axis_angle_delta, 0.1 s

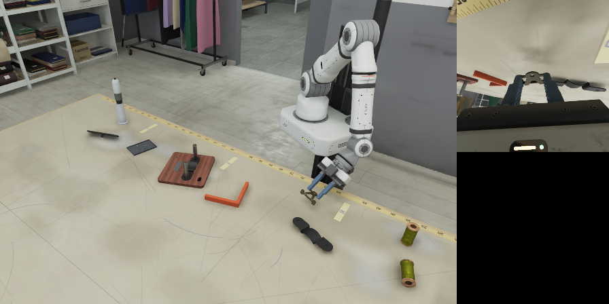R 359 401 50, 71 -6 -70, -13 97 -22, 35. Base. Camera 1079 1075 844, -40 -73 -55, -88 47 0

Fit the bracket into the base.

position: 3.7 -2.7 2.0; rotation: -0.77 0.30 0.57 15.9; gripper: 0.0
base: 0.0 0.0 0.0
